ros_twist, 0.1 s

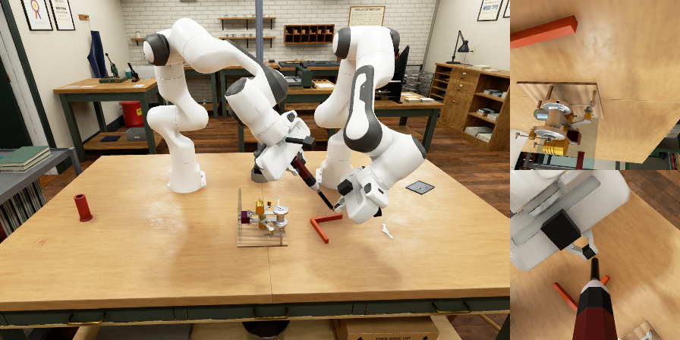R 546 85 322, 0 61 -80, 71 -56 -43, 28. L 548 216 179, -17 -62 -77, 98 -14 -11, 0. Camera 1300 -54 674, -90 2 -43, 2 100 -1

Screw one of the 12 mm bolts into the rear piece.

right_twist: {linear: {x: -0.040, y: -0.069, z: 0.032}, angular: {x: -0.22, y: 0.08, z: -0.17}}
right_gripper: {position: 0.000}
left_twist: {linear: {x: 0.020, y: 0.089, z: 0.047}, angular: {x: 0.04, y: -0.04, z: -0.05}}
left_gripper: {position: 0.014}
